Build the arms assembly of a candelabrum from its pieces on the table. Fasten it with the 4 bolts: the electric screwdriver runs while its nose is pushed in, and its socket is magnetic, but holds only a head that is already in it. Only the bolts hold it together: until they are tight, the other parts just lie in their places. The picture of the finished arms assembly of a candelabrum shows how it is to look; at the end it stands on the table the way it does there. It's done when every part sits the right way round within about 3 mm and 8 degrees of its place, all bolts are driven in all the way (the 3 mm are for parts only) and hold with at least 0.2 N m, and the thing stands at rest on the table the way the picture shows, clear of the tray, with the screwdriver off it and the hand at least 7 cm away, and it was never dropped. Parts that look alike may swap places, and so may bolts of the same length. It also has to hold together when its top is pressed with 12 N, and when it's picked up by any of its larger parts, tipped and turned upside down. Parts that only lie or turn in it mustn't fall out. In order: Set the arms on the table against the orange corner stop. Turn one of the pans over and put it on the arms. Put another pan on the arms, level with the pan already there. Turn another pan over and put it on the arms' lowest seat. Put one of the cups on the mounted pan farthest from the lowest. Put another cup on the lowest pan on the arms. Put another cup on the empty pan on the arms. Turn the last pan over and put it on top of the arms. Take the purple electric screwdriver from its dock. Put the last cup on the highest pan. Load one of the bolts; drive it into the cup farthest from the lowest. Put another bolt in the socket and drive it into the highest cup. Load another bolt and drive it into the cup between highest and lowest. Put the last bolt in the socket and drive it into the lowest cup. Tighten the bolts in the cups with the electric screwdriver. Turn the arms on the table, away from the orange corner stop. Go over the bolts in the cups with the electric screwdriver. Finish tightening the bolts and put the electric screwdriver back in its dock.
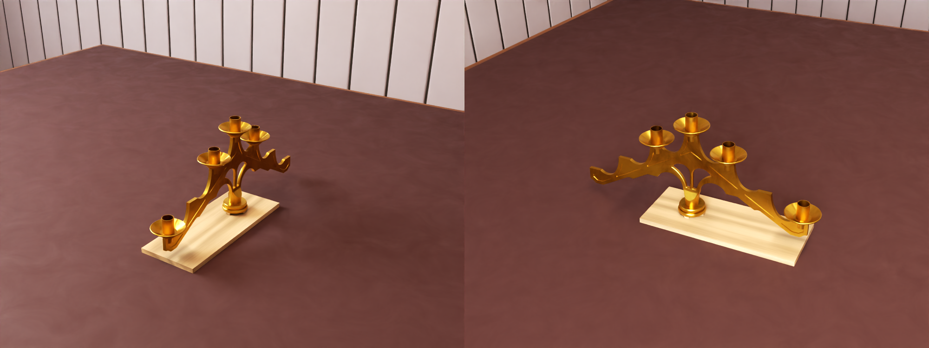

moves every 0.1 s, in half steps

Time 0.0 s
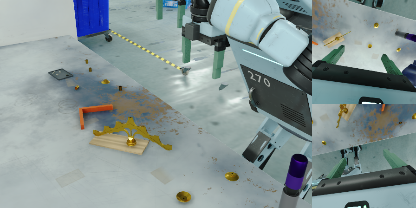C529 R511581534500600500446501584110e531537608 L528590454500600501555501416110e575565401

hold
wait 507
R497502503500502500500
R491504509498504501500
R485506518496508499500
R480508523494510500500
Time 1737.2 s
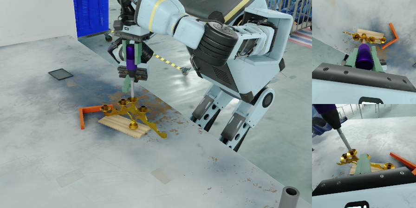C529 R472641526474534410404500528000e457646643 L479609513500600499420500560036e539578471

hold
hold
hold
Le508480497
Re500500500 Le516458499
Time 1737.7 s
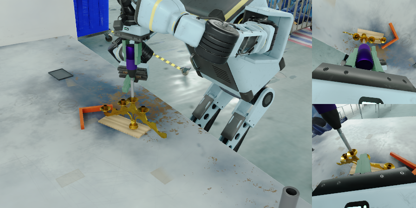C529 R472640526474534410404500528000e457645643 L479609513499600499420500560036e540577471

Le520448502
Le518452504
Le518446509
Le516448511
Le515450514
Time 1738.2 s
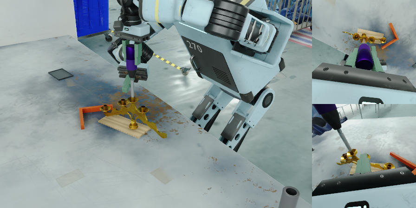C529 R472641526474534410404500528000e457646643 L479609513500600499420500559036e545563473

Le515448518
Le512456517
hold
hold
hold
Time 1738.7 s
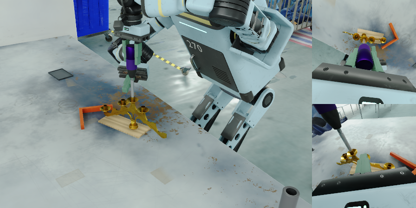C529 R472641526474534410404500528000e457646643 L479609513500600499420500560036e547554476

hold
hold
hold
hold
hold
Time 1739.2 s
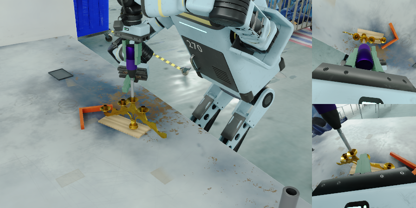C529 R472641526474534410404500528000e457646643 L479609513500600499420500560036e547554476

hold
L500502500
L498500501
L497500503
L497508503
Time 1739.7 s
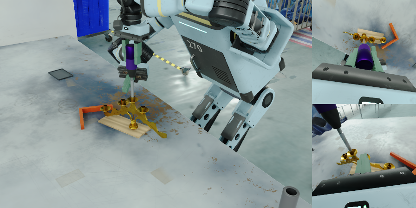C529 R472641526474534410404500528000e457646643 L479609513500600499420501560036e547554476

L497512503
L496504501
L496494501
hold
hold
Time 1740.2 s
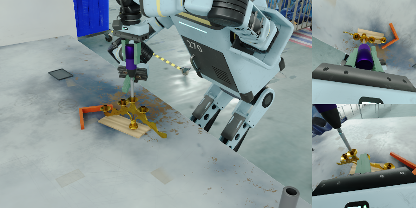C529 R472641526474534410404500528000e457646643 L479609513501600499420501560036e546554477

L499500503
hold
Le486558477
hold
hold
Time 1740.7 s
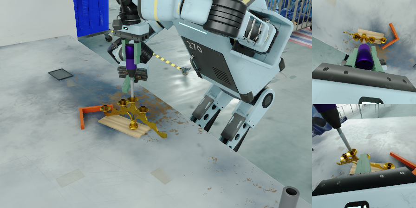C529 R472641526474534410404500528000e457646643 L479609514501600498420501560036e544561474

hold
hold
hold
hold
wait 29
L499498498
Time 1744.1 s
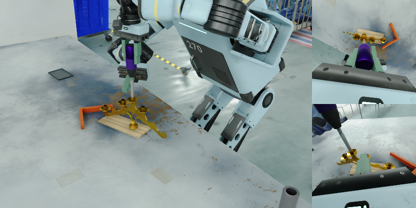C529 R472641526474534410404500528000e457646643 L479609514500600498420501560036e544561474

L500498494
L502504493
L503512495
hold
L499498498
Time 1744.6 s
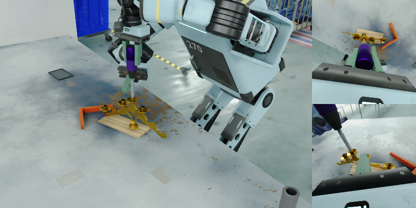C529 R472640526474534410404500528000e457646643 L479610513499600500420499560036e546562473

L499494498
L499498498
hold
hold
hold
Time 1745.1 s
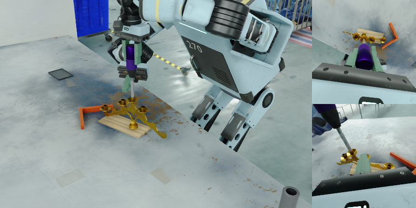C529 R472641526474534410404500528000e457646643 L479609513500600500420500560036e546562473

Le484548489
hold
hold
hold
hold
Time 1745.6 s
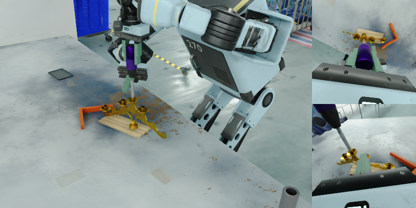C529 R472641526474534410404500528000e457646643 L479609513500600500420500560036e543568471

hold
hold
hold
hold
hold
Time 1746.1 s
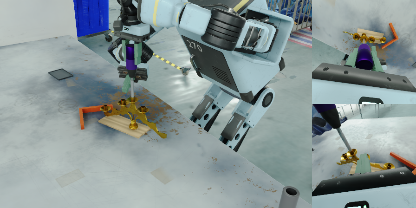C529 R472641526474534410404500528000e457646643 L479609513500600500420500560036e543568471

hold
hold
hold
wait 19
L503500501
L506500504
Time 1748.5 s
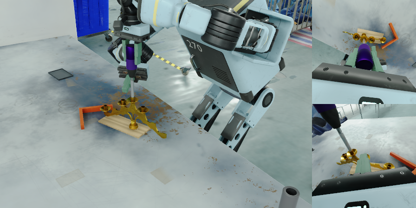C529 R472641526474534410404500528000e457645643 L479609513499600500420500560036e543568471

L506508504
L503514503
L503508501
L503498501
L503496501
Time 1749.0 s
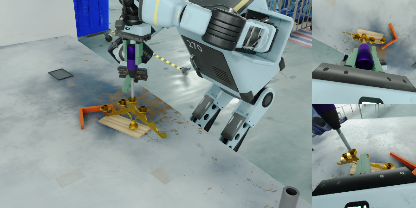C529 R472641526474534410404500528000e457646643 L480609513498600499420499559036e544568471

hold
hold
hold
Le482546497
hold
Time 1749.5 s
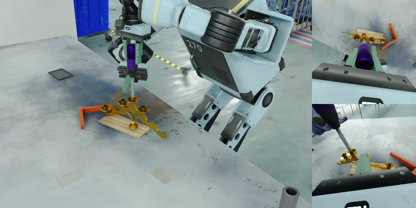C529 R472641526474534410404500528000e457646643 L480609514498600498420500560036e542572471

hold
hold
hold
hold
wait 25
L501500502
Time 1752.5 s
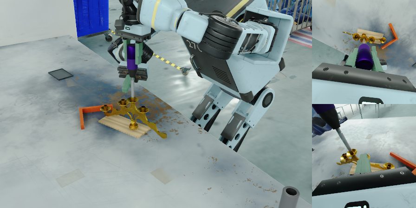C529 R472641526474534410404500528000e457646643 L480609513498600499420500560036e542574471

L498500501
L496500499
hold
hold
hold
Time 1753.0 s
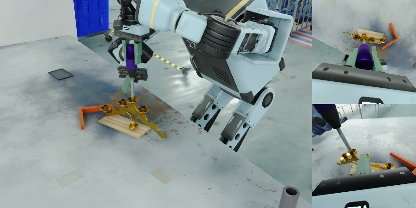C529 R472641526474534410404500528000e457646643 L479609513500600499420500560036e541574471

hold
Le497514499
hold
hold
hold
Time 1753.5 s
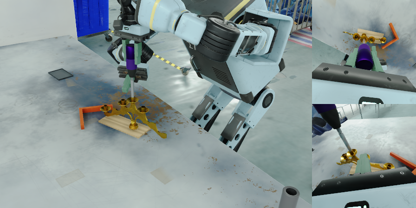C529 R472641526474534410404500528000e457646643 L479609513500600499420501560036e540575471

hold
hold
hold
hold
hold
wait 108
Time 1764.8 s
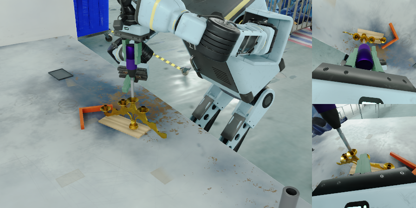C529 R472641526474534410404500528000e457646643 L479609513500600499420500560036e540575471

hold
hold
hold
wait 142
Le510476499
Le517454501
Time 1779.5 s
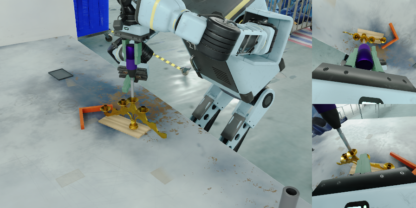C529 R472641526474534410404500528000e457646643 L479609513500600499420500560036e541573471

Le520446504
L501500502e518448509
Le516450511
Le516450516
Le515450518
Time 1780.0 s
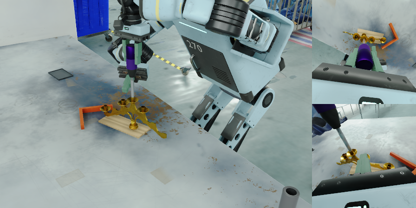C529 R472641526474534410404500528000e457646643 L479609513500600499420500560036e546559474

Le515450520
Le513458519
hold
hold
hold
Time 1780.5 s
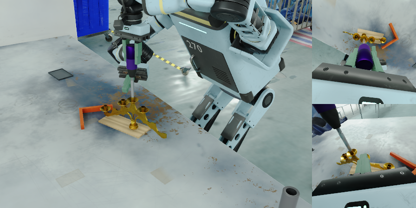C529 R472641526474534410404500528000e457646643 L479609513500600499420500560036e548551478

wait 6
L499502498
L499508498
L500516500
L500508500
L500496500
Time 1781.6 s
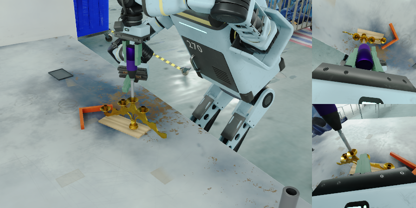C529 R472641526474534410404500528000e457646643 L479610513499600499419500559036e548552477

L500496500
hold
hold
hold
Le483558474
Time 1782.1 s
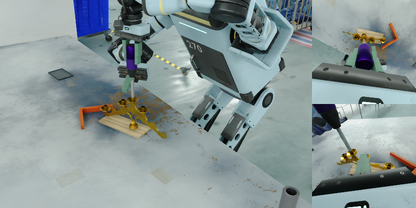C529 R472641526474534410404500528000e457646643 L479609513499600499420500560036e548551477

hold
hold
hold
hold
hold
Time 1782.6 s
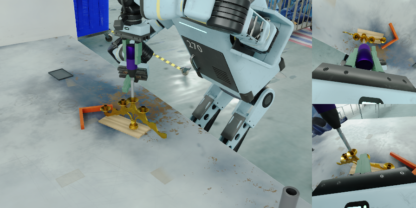C529 R472641526474534410404500528000e457646643 L479609513499600499420500560036e546559474

hold
hold
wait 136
L503500501
L504504501
L503512501
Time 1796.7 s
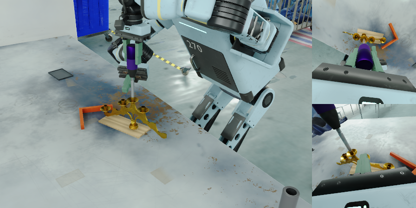C529 R472641526474534410404500528000e457646643 L480609513498600499420499560036e547559474

L503514501
L501502502
L503494501
hold
L502500499
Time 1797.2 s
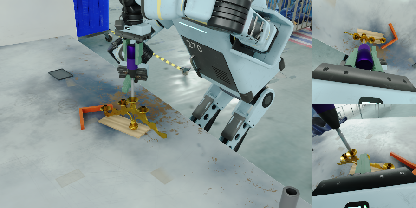C529 R472641526474534410404500528000e457646643 L480609513498600499420500560036e547559474

hold
hold
Le480556485
hold
hold
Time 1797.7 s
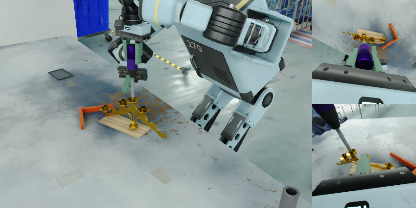C529 R472641526474534410404500528000e457646643 L480609513499600499420500560036e544566472

hold
hold
L501500502
hold
hold
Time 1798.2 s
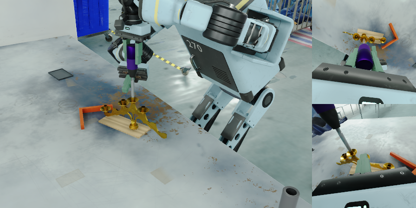C529 R472641526474534410404500528000e457646643 L480609513499600499420500560036e544566472

hold
hold
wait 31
L501500502
L497500503
L497506505
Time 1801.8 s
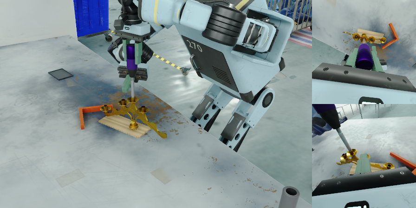C529 R472641526474534410404500528000e457646643 L479609513500600498420501560036e544566472

L497514505
L499512503
L499500503
L499494503
hold
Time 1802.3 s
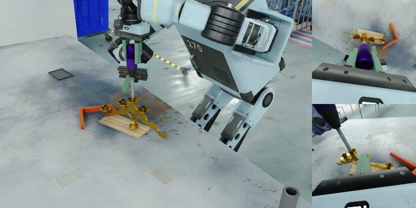C529 R472641526474534410404500528000e457646643 L479609514500600498420501560036e543566472

hold
hold
hold
Le487550492
hold
